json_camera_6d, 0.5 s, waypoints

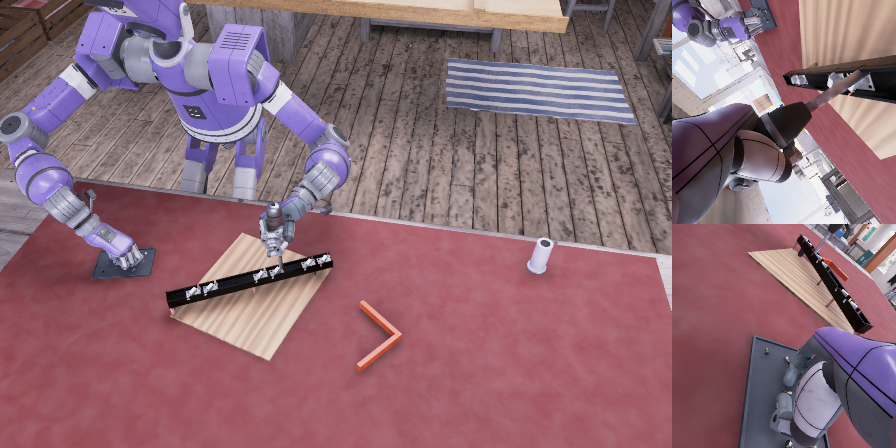R -551 104 1446, -1 71 71, 95 22 -21, 3, tips 17 34 106, 18 60 108, 6 43 74, -10 40 66. L -138 69 1235, -2 83 -56, 99 -8 -14, 0, tips 36 -65 102, 19 -35 71, 5 -35 70, -9 -31 65. Base. Camera 1082, -1 -72 -70
{"right": {"position": [-0.551, 0.104, 1.446], "rotation": [0.304, -0.673, 0.675, 0.953, 0.223, -0.206], "gripper": 0.003, "thumb": [0.017, 0.034, 0.106], "index": [0.018, 0.060, 0.108], "middle": [0.006, 0.043, 0.074], "ring": [-0.010, 0.040, 0.066]}, "left": {"position": [-0.138, 0.069, 1.235], "rotation": [0.163, 0.559, 0.813, 0.986, -0.078, -0.144], "gripper": 0.000, "thumb": [0.036, -0.065, 0.102], "index": [0.019, -0.035, 0.071], "middle": [0.005, -0.035, 0.070], "ring": [-0.009, -0.031, 0.065]}, "base": [0.000, 0.000, 0.000]}

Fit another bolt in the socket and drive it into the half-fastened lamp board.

{"right": {"position": [-0.551, 0.105, 1.446], "rotation": [0.303, -0.673, 0.675, 0.953, 0.224, -0.205], "gripper": 0.002, "thumb": [0.017, 0.035, 0.106], "index": [0.018, 0.058, 0.108], "middle": [0.006, 0.043, 0.073], "ring": [-0.010, 0.040, 0.066]}, "left": {"position": [-0.138, 0.071, 1.236], "rotation": [0.168, 0.565, 0.807, 0.986, -0.080, -0.150], "gripper": 0.000, "thumb": [0.034, -0.073, 0.097], "index": [0.021, -0.043, 0.056], "middle": [0.006, -0.042, 0.055], "ring": [-0.010, -0.043, 0.051]}, "base": [0.000, 0.000, 0.000]}
